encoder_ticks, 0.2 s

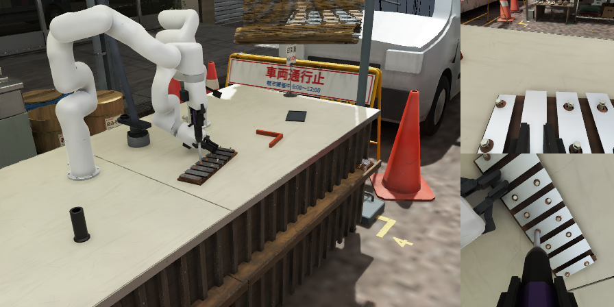R joints 22 -1 20 123 0 58 -26, 396 -19 203, 1 0 -100, 93 -36 1, 28. L joints 76 21 -6 148 -89 65 168, 359 91 41, 90 24 -37, 26 -97 0, 13. Camera 1492 -1143 757, -58 70 -41, 78 63 -3
2303,2034,2279,3444,2048,2706,1748,28,2914,2283,1979,3737,1030,2793,3963,13

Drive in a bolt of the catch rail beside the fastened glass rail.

2302,2039,2278,3435,2048,2713,1746,0,2909,2291,1977,3737,1020,2778,3970,13
